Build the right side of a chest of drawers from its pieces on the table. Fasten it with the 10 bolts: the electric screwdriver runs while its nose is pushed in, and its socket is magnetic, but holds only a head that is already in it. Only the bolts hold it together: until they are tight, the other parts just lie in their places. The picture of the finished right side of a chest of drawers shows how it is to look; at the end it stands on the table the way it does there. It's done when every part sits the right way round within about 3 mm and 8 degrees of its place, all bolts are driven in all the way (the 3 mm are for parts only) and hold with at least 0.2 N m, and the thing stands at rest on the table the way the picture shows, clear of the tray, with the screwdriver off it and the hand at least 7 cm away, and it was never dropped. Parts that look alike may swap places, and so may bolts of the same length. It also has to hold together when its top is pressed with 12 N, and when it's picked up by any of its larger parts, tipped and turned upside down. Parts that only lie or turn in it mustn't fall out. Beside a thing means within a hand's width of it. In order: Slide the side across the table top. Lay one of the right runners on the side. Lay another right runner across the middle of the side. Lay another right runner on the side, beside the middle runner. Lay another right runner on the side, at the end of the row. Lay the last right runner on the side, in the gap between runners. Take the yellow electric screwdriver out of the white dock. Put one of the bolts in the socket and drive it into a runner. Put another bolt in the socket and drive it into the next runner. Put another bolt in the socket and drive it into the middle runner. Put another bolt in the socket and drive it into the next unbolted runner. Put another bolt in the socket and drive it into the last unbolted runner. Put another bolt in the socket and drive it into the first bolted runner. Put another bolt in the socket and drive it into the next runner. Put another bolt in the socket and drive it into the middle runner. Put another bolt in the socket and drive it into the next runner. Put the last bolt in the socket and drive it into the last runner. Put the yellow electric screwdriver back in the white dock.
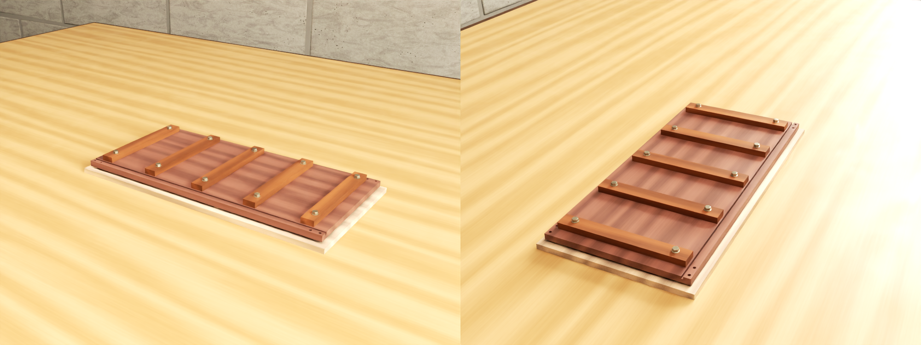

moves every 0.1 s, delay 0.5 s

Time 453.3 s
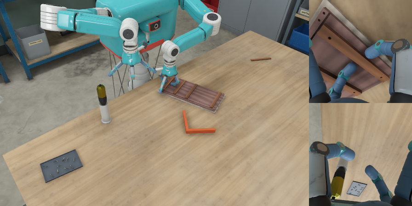C543 R478670473501600500512500401026t500480611i596500609m500520612r404500608e407609482 L521722524500600500414500551024t500519610i596500609m500482610r404500609e577658570

Lt500503502
hold
hold
Lm500497502
hold
Lt500502502
hold
Lm500497502
hold
Lm500496502
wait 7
Lt500501502
hold
Lm500497501
Lm500498501
Lt500502501
hold
Lm500499501
hold
Lm500499501
hold
hold
hold
Lt500501501m500500501
hold
hold
hold
hold
Lm500500501
hold
hold
hold
L500499501t500500501
L500497501
L500491501
L501483501500499500500
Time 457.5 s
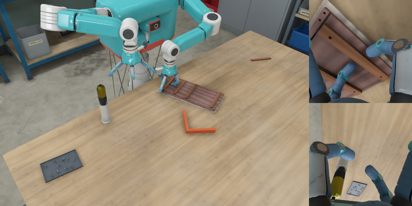C543 R478670473501600500512500401026t500480611i596500609m500520612r404500608e407609482 L521722524500600500414500551027t500520611i596500609m500480611r404500609e577658570

L506477503500497500500t500501499m500500499
L514475506500493500500
L525477511500489500500t500500499
L536483515500485500500
L543489518500482500500
L545493520500480500500
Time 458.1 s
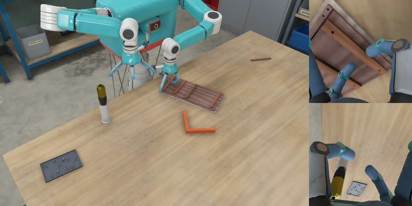C543 R478670473501600501512500401026t500480611i596500609m500520612r404500608e407609482 L522717524500600500413500550028t500520612i596500609m500480612r404500609e577656570

L545494521500479500500
L546494521500479500500
L547494520501480499500
L547494520501480499500
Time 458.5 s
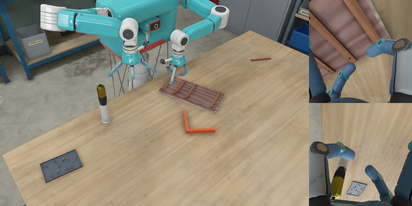C543 R478670473501600501512500401026t500480611i596500609m500520612r404500608e407609482 L534709529500600500406500533028t500521611i596500609m500480611r404500608e587651575

L547494520500480500500
L546493520500480500500
L546493520500479500500
L546493519500479500500
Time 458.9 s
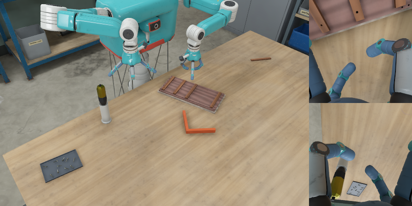C543 R478670473501600501512500401026t500480611i596500609m500520612r404500608e407609482 L554707537500600499400500503028t500521611i596500609m500480611r404500608e601650590

L546494519500480500500
L545495519500480500500
L544497520500479500500
L545498520500479499500
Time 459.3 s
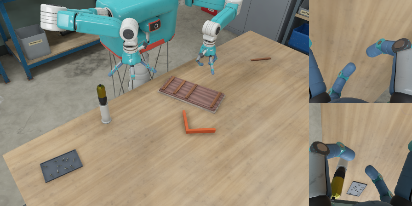C543 R478670473501600501512500401026t500480611i596500609m500520612r404500608e407609482 L575705546500600500404500473028t500521611i596500609m500480611r404500608e611647606

L546500520501480499500
L548502519501480500500
L548503519500480500500
L547502520500480500500
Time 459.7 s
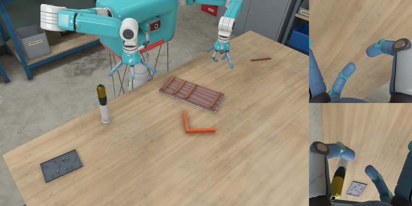C543 R478670473501600501512500401026t500480611i596500609m500520612r404500608e407609482 L595704554500600499416499445028t500521611i596500609m500480611r404500608e616645622

L546501520500479499500
L546501518500479499500
L546502518500480500500
L546502519500480500500
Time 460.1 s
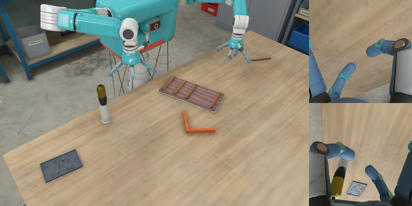C543 R478670473501600501512500401026t500480611i596500609m500520612r404500608e407609482 L615705562500600500437500422028t500521611i596500609m500480611r404500608e617644633

L547502520500480499500
L547502519500480499500
L546503518500480499500
L543503518500481499500
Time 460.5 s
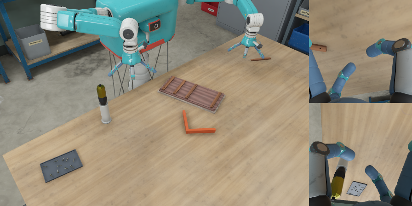C543 R478670473501600500512500401026t500480611i596500609m500520612r404500608e407609482 L633706569500600500460500408028t500521611i596500609m500480611r404500608e617644640

L536504516500484500500
L527507512500488500500
L516508506500493499500
L507507503
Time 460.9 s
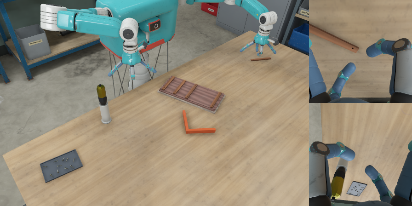C543 R478670473501600500512500401026t500480611i596500609m500520612r404500608e407609482 L656708578500600500493500400028t500521611i596500609m500480611r404500608e617646640

L502504502
hold
hold
hold
